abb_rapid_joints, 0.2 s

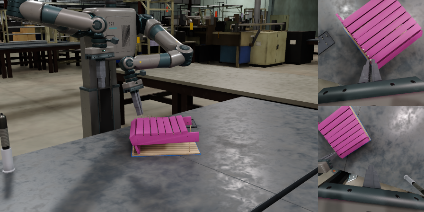R joints 116 64 -122 118 -84 77 40, 508 -381 312, 0 0 -100, 18 -98 0, 0. L joints 67 -3 -98 103 53 -98 129, 455 -127 126, 26 8 -96, 37 -93 2, 6. Torso joints 811. Base. Camera 1766 -1172 582, -72 65 -24, 67 74 -1
T_ROB_R: MoveAbsJ [116.0,64.0,-122.2,118.4,-84.3,77.2,40.2], vmax, fine, tool0;
T_ROB_R: g_MoveTo 0.0;
T_ROB_L: MoveAbsJ [67.4,-3.1,-98.5,103.3,53.4,-97.6,129.2], vmax, fine, tool0;
T_ROB_L: g_MoveTo 6.1;
Set_torso [811.2];
Set_base [0.0,0.0,0.0];

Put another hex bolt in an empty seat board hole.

T_ROB_R: g_MoveTo 0.4;
T_ROB_L: MoveAbsJ [67.4,-3.2,-98.5,102.9,53.3,-97.5,129.0], vmax, fine, tool0;
T_ROB_L: g_MoveTo 0.0;
Set_base [0.0,-0.1,0.0];
